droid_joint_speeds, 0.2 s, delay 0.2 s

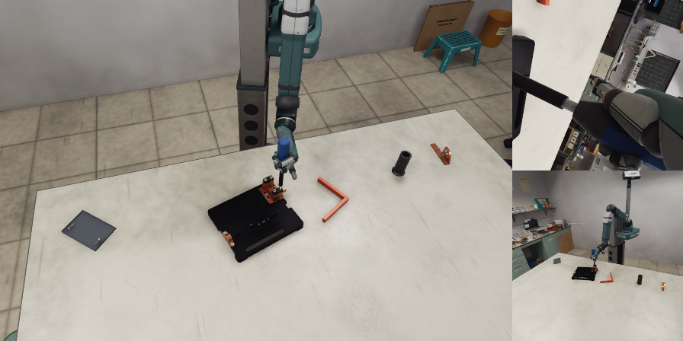R joints 92 51 118 -61 -75, 9 -603 205, -61 -69 -40, 75 -66 1, 0, tips 65 96 79, 21 36 84, 5 27 65. Torso joints 736. Base. Camera 30 -1312 1047, -6 64 -76, 100 10 0

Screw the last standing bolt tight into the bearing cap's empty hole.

[0.00, 0.05, -0.03, -0.03, 0.00, 1.00, 0.000, 0.000, 0.000, 0.000, 0.000, 0.000, 0.000, 0.000, 0.000, 0.000, 0.000, 0.000, 0.00]
